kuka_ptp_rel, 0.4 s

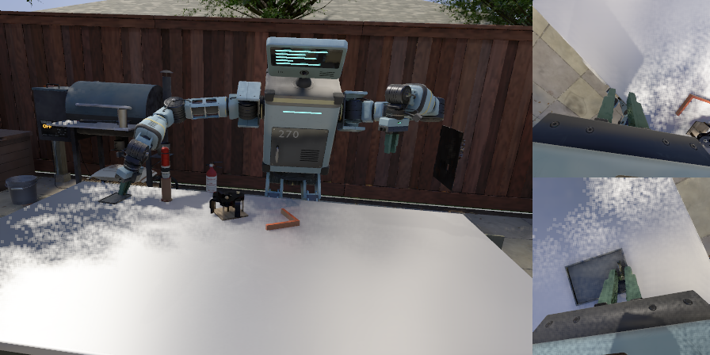R joints 82 86 -83 75 -112 68 107, 344 -752 23, -13 -40 -91, -95 31 1, 13. L joints 129 67 -86 118 102 -101 84, 422 323 271, 0 0 -100, 52 -86 0, 22. Torso joints 405. Base. Camera 1757 -139 522, -96 0 -28, -2 100 5

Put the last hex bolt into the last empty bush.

R: PTP_REL {A1 0.58, A2 0.78, A3 0.68, A4 0.94, A5 -0.07, A6 1.22, A7 -0.32}
R: GRIP(0.0)
